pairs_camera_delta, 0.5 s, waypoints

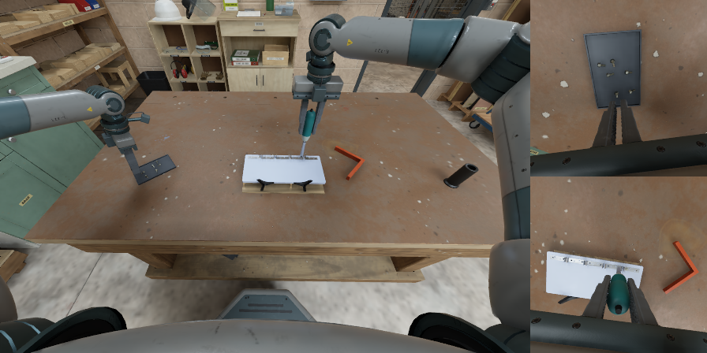R 144 -160 614, 0 64 77, 100 1 0, 32. L -497 -28 689, -14 74 66, 68 56 -47, 9. Base. Camera 551, 0 -64 -77

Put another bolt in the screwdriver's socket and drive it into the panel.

R: position x=+0 y=+0 z=+0 grip=-32 | L: position x=-2 y=+5 z=+5 rotation rx=+0.1 ry=-0.3 rz=+0.3 grip=+1 | base forward=+0 left=+0 turn_left=+0.0
